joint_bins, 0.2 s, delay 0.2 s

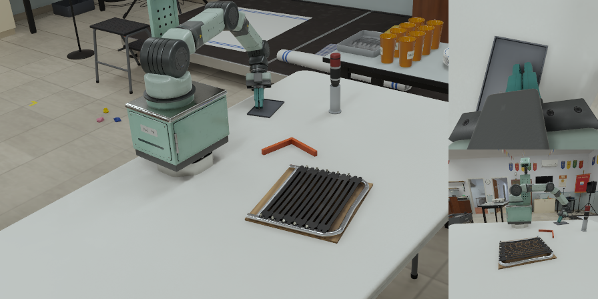R joints -105 81 -3 55 -12 81 162, -54 457 21, 39 -52 -76, -80 -60 0, 6. Camera 1361 -1194 1006, -62 63 -47, 74 67 -8

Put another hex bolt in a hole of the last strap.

138 115 130 149 131 119 121 10
